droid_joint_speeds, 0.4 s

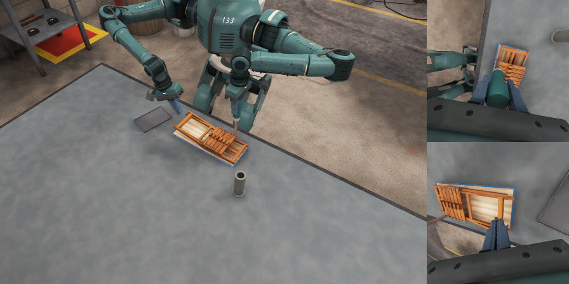R joints 95 30 -107 110 -81 53 60, 385 0 859, -7 40 -91, 24 -88 -41, 2. L joints 114 66 -103 132 -77 91 -25, 328 243 961, -1 1 -100, 100 1 -1, 34. Torso joints 333. Base. Camera 1038 621 1704, -53 -37 -76, -57 82 0

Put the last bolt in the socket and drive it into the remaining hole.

[-0.36, -0.12, 0.22, -0.16, -0.01, -0.31, -1.96, 1.00, 0.06, 0.00, -0.08, 0.01, 0.00, -0.03, -0.01, 1.00, 0.002, 0.000, 0.000, 0.000]
